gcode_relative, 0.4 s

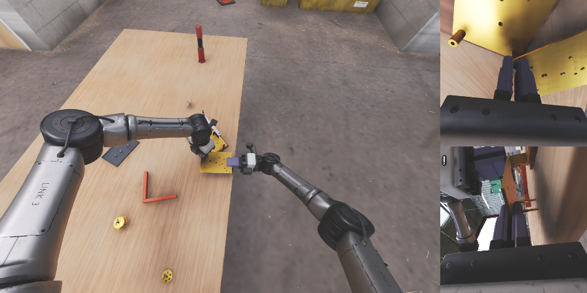R 537 15 40, -11 99 0, 1 0 -100, 3. L 563 132 57, 0 0 -100, -51 -86 0, 7. Base. Head 8 60. Camera 226 10 708, 50 7 -87, 14 -99 0

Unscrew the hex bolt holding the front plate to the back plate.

T1 G91 G1 X0.0 Y0.0 Z0.0 A0.0 B0.0 C0.0 S0.0
T2 G91 G1 X0.0 Y-0.3 Z0.4 A0.1 B0.0 C1.2 S5.4
